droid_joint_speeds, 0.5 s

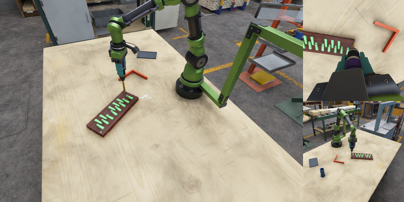R joints 0 14 -19 105 -16 73 -6, 369 -113 935, 1 0 -100, -58 -82 0, 37. Camera 520 583 1430, -29 -63 -72, -91 41 1

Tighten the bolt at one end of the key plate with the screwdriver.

[0.00, 0.01, 0.00, 0.01, 0.01, -0.03, 0.01, 0.69]
